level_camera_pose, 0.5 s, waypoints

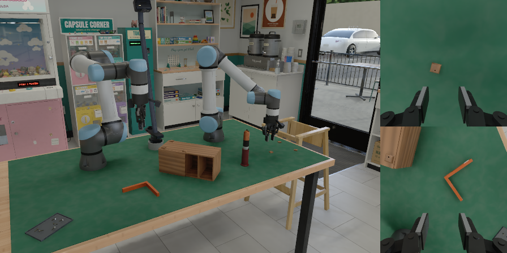R -227 437 1336, 1 100 0, -3 0 -100, 40. L 498 654 1738, -1 100 -1, -86 -1 -51, 40. Camera 758, 0 32 95, 100 0 0
R443609584501600500497500400040 L625663685499600499414499449040

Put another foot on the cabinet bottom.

R440607577500600499484499401040 L628665685500600499414500449040
